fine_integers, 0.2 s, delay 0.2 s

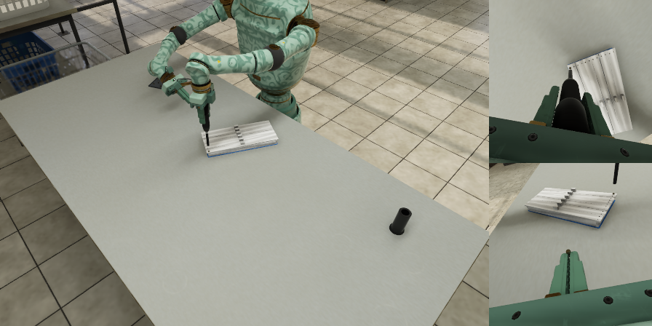R 572 -17 92, -15 85 -50, 98 17 0, 2. L 683 253 198, 0 1 -100, -88 -47 0, 34. Base. Camera 1275 1115 965, -48 -53 -70, -73 68 -1
57166,-1696,9236,-14199,-16938,-8179,186,68294,25295,19834,-26871,16171,41,3440,0,0,0

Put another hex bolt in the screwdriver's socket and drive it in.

57147,-1692,9235,-14200,-16937,-8178,0,68184,25090,20269,-26863,16174,58,2438,1,-10,0
